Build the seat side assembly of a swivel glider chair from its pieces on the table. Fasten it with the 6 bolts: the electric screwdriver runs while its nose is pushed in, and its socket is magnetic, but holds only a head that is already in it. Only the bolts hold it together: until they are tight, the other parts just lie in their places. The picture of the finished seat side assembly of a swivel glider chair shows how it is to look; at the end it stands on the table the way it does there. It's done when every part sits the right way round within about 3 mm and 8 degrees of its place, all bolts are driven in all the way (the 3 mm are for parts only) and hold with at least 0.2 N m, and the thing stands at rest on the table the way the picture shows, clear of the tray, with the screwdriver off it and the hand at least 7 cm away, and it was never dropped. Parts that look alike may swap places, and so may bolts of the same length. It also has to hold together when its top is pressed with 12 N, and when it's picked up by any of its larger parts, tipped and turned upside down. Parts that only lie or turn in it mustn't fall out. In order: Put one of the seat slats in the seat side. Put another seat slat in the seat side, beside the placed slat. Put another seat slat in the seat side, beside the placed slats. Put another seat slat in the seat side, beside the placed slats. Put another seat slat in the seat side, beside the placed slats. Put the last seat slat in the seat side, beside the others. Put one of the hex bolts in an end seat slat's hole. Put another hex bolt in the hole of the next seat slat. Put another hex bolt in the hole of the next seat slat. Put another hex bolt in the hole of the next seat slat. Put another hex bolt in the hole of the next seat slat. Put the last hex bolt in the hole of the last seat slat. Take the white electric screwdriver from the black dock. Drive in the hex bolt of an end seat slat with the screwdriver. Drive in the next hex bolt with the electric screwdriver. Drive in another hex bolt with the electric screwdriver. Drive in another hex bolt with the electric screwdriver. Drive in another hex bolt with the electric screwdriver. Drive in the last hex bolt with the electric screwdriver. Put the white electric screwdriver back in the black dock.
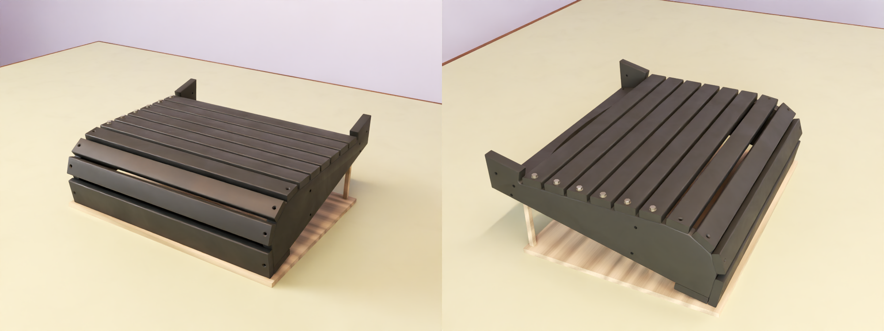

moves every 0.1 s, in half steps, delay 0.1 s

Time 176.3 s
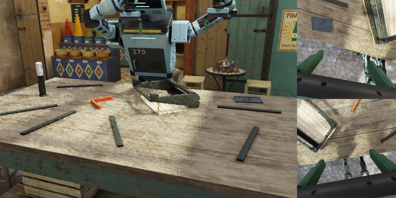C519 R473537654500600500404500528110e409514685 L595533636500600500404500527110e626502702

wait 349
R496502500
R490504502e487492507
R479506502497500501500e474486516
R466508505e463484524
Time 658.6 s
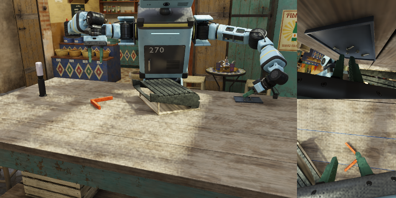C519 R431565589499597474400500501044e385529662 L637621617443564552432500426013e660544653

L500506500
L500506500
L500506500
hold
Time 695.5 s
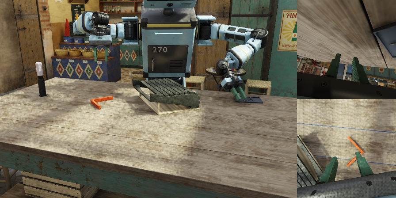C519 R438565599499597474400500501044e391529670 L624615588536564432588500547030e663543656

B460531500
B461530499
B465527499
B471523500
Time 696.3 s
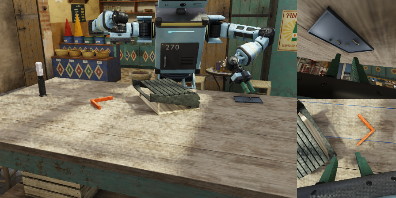C519 R459564625499596473400499501044e412529697 L645615614536564432588501547030e685543682

hold
hold
hold
hold
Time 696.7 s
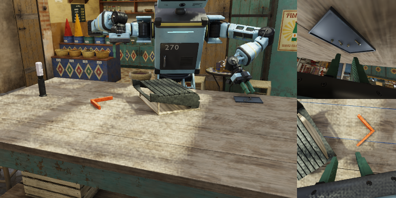C519 R458565624499597474400500501044e412529697 L644615613536564432588500547030e685543682

hold
hold
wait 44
L500500500500500500480
L501504498
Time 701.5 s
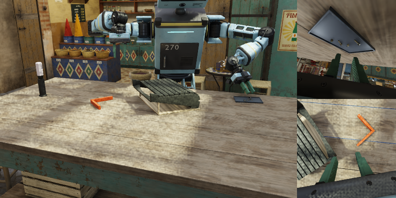C519 R458565624499597474400500501044e412529697 L644615613536564432588500547030e685543682

L501508498
L502510496
L502510496
L500510496
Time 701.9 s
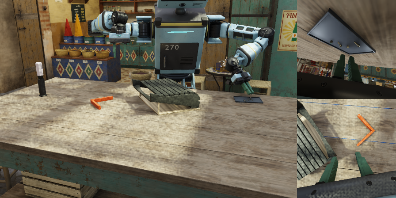C519 R458565624499597474400500501044e412529697 L644616613536564432588500547010e684544682

L500510496
L502510496500498500500
L502510496
L502510496
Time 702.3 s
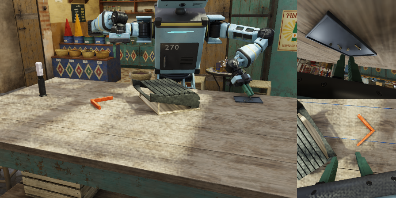C519 R458565624499597474400500501044e412529697 L645618612536564432588500547010e684545681

L500510496
L499510497
L501510498
L500510500
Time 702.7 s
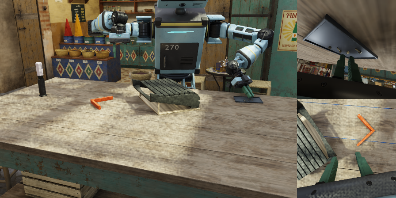C519 R458565624499597474400500501044e412529697 L645620611536564432588500547010e683546680

L500510500
L500508500
hold
L500502500
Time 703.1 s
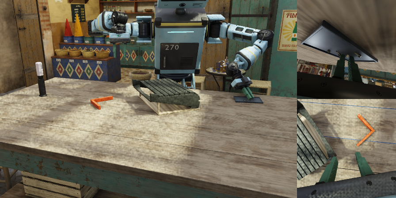C519 R458565624499597474400500501044e412529697 L645623611536564432588500547010e682547680

L500504500
L500504500
L500500500
hold
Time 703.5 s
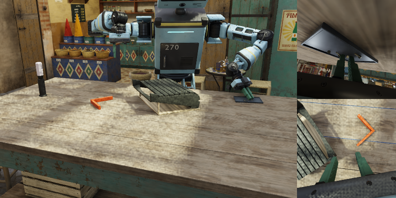C519 R458565624499597474400500501044e412529697 L645623611536564432588500547010e682547679

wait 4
L500500500500500500490
hold
hold
hold
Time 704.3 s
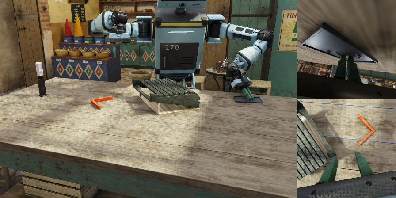C519 R458565624499597474400500501044e412529697 L645623611536564432588500547006e682547679

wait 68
L501496498
L501490498
L498484499502500501500
L497478501503500504500
L496474498506498505500
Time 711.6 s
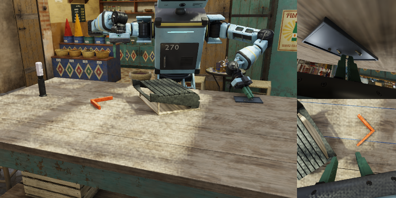C519 R458565624499597474400500501044e412529697 L645622610536564432588500547006e683546680

L496470495509498509500
L492470494513498514500
L488472492517496515500
L484478492522494518500
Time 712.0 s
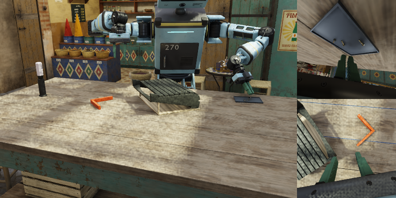C519 R458565624499597474400500501044e412529697 L644615610532571437587503549006e684542682

L481482493523494521500
L480484490524494523500
L480486490525494522500
L480486490525494522500
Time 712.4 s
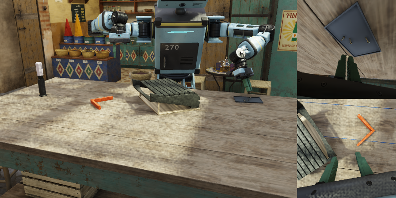C519 R458565624499597474400500501044e412529697 L640611608523585452584508554006e684538680

L481486493525494522500
L481484493525494522500
L481484493526494520500e483486480
L481484493526492520500
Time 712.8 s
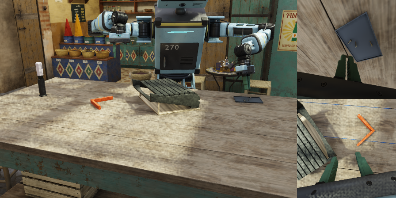C519 R458565624499597474400500501044e412529697 L636607606510595470580511559006e681536677

L480482492526492520500
L479486494528494519500
L480480492527492518500
L481482493527492518500
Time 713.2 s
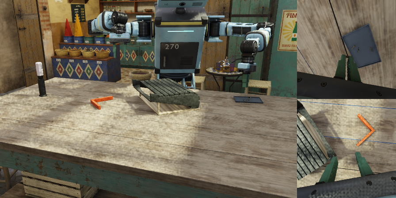C519 R458565624499597474400499501044e412528697 L631603604496599490575510565006e677534671

L481482493527492518500
L481480493528494516500
L481480493528494516500
L480480490528492516500
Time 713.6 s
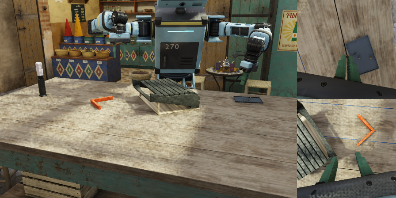C519 R458565624499597474400499501044e412528697 L627599603482598510570505571006e670535665

L482482491528492515500
L483480494525494513500
L485482494521496511500
L488486496518496509500
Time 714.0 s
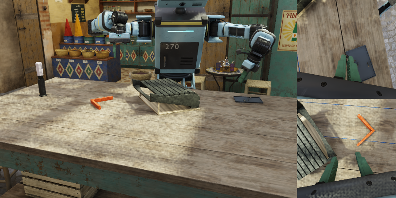C519 R458565624499597474400499501044e412528697 L623595601470591529566498575006e661537658

L490490497514496507500
L495494497509498505500
L496496498505500503500
hold
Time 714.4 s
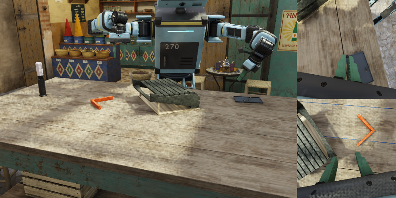C519 R458565624499597474400500501044e412528697 L621592600464585538564493576006e655538655

hold
hold
hold
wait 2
B501500496
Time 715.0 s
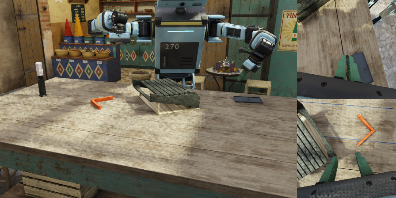C519 R458565624499597474400500501044e412528697 L620592600463585539564493576006e654538654

B504500485
B507500471
B510500457
B513499446
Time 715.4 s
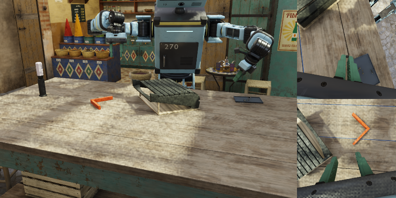C519 R451565628498596474400499507044e410528702 L611592594466585541569493572006e650538648

B516499438
B517499432
B517499429
B517499429
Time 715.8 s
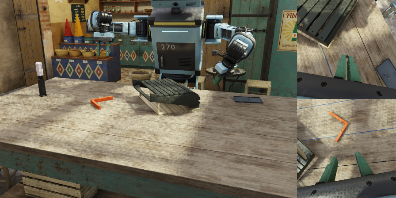C519 R429565643493597475404500527044e404528723 L580592578475585547582493557006e629538625

B517499432
B515499440
B512499449
B509500460
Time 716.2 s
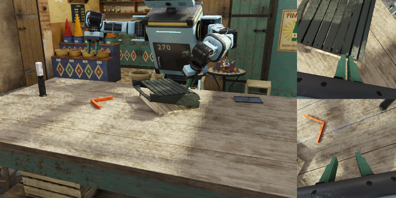C519 R411565662488597477411500545044e402528746 L545592569485585551592493540006e602538605

B506500474
B503500488
hold
hold
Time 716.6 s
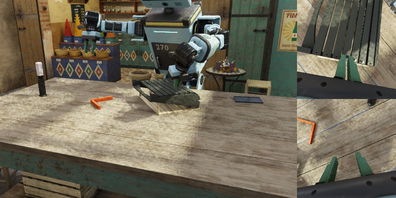C519 R405565670486597478414500551044e402528757 L533592568488585552594493533006e590538598

hold
hold
hold
hold
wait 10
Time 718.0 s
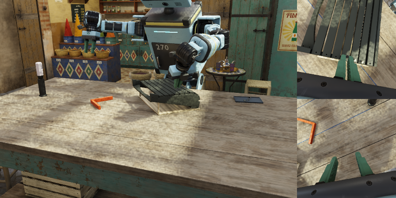C519 R405565670486597478414500551044e402528756 L534592568488585552594493534006e590538598

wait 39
L500504500
L502510501
L503518499501500503500
L504522497
L504520497499500502500
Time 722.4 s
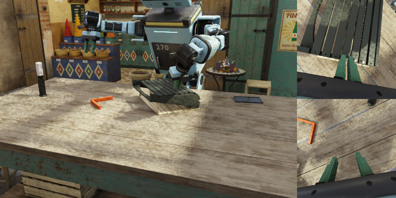C519 R405565670486597478414500551044e402528756 L534594568487584552594494534006e590539598

L501514498499500502500
L501510498
hold
L500504500
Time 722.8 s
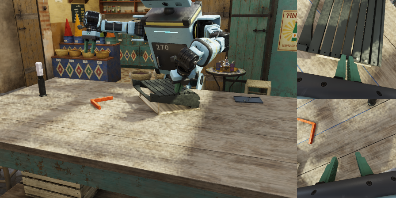C519 R406565670486597478414500551044e402528756 L534597567486584552594495534006e590541598

hold
L499502502
L499502502
L500502500
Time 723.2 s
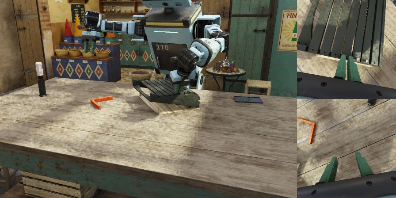C519 R405565670486597478414500551044e402528756 L534598567486584552594495534006e590542598

L500502500
L500502500
L500502500
hold
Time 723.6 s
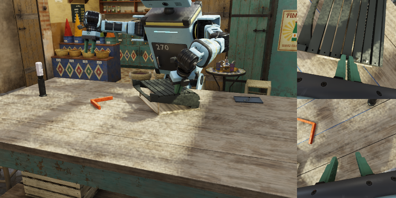C519 R405565670486597478414500551044e402528756 L534599568486584552594495534006e590542598

hold
hold
hold
hold
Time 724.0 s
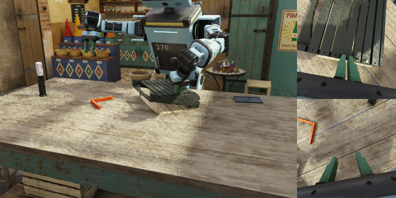C519 R405565670486597478414500551044e402528756 L534599567486584552594495534006e590542598

hold
hold
L500502500
L500504500
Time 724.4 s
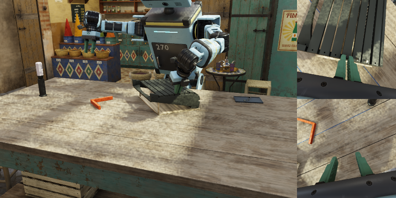C519 R405565670486597478414500551044e402528756 L534599568486584552594495534006e590542598

L498506499
L498506499500500500514
L500502500500500500506
hold
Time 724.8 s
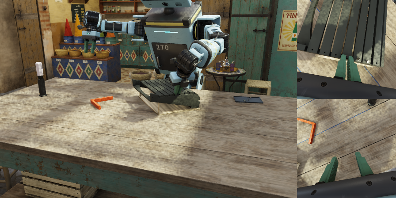C519 R405565670486597478414500551044e402528756 L534600567486584552594495534012e590543598

hold
hold
hold
L499498497
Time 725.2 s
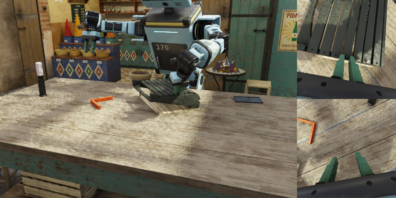C519 R405565670486597478414500551044e402528756 L534600567486584552594495534012e590543598

L500494496
L501488494
L503484490
L504482488500500500514
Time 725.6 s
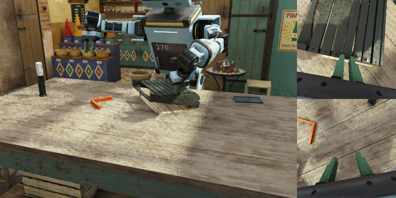C519 R405565670486597478414500551044e402528756 L534598567486584552594495534012e589542598

L504480488
L503480490
L502486492
L501492494
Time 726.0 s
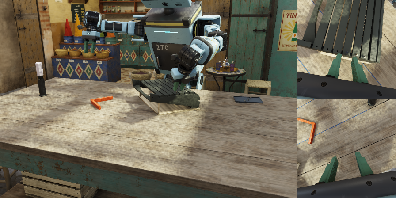C519 R405565670486597478414500551044e402528756 L535594564486584552594495534026e587540598

hold
hold
hold
hold
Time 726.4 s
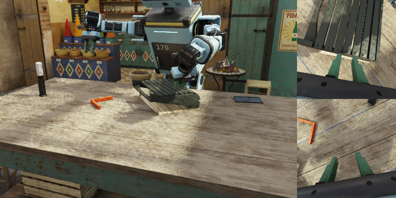C519 R405565670486597478414500551044e402528756 L535593563486584552594495534026e586540598

hold
hold
hold
hold
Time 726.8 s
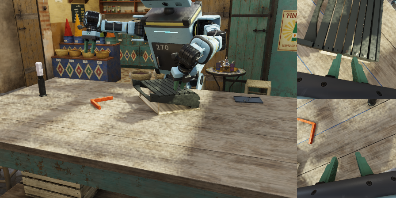C519 R405565670486597478414500551044e402528756 L535593563486584552594495534026e586540598

hold
hold
hold
hold
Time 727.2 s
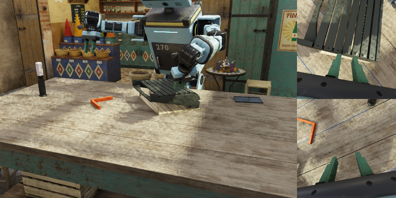C519 R405565670486597478414500551044e402528756 L535593563486584552594495534026e586540598

hold
hold
hold
hold
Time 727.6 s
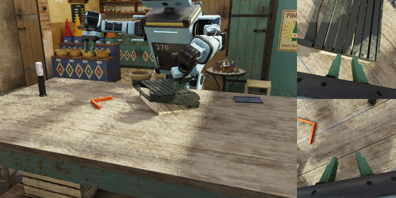C519 R405565670486597478414500551044e402528756 L535593563486584552594495534026e586540598

hold
hold
hold
hold
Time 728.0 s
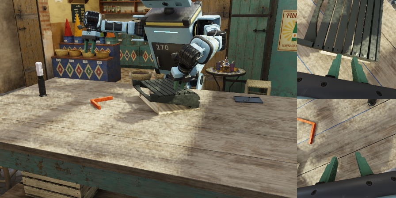C519 R405565670486597478414500551044e402528756 L535593563486584552594495534026e586540598

hold
hold
hold
hold
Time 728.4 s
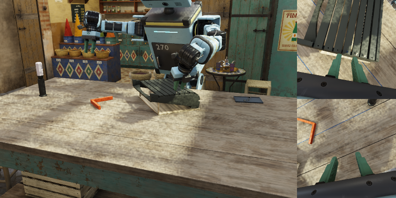C519 R405565670486597478414500551044e402528756 L535593563486584552594495534026e586540598

hold
hold
hold
hold
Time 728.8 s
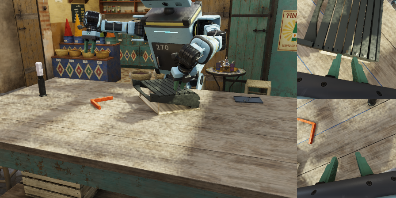C519 R405565670486597478414500551044e402528756 L535593563486584552594495534026e586540598

hold
hold
hold
hold
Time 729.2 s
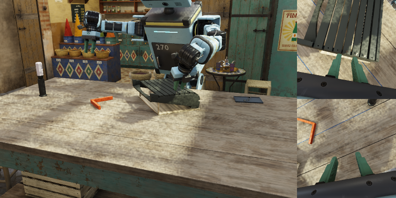C519 R405565670486597478414500551044e402528756 L535593563486584552594495534026e586540598

hold
hold
hold
hold
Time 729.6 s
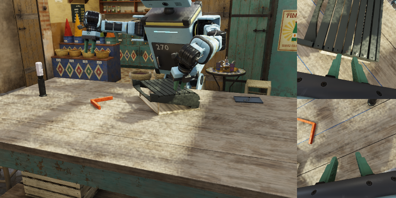C519 R405565670486597478414500551044e402528756 L535593563486584552594495534026e586540598

hold
hold
hold
hold
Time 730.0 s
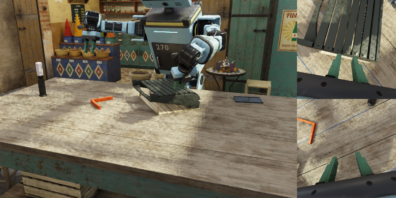C519 R405565670486597478414500551044e402528756 L535593563486584552594495534026e586540598

hold
hold
hold
hold
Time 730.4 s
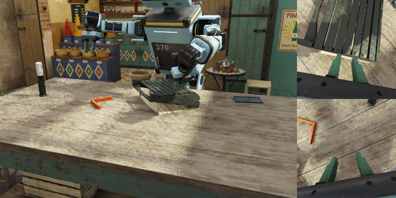C519 R405565670486597478414500551044e402528756 L535593563486584552594495534026e586540598

hold
hold
hold
hold
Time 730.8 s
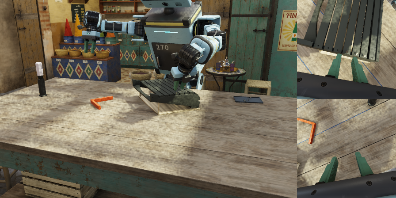C519 R405565670486597478414500551044e402528756 L535593563486584552594495534026e586540598

hold
hold
hold
hold
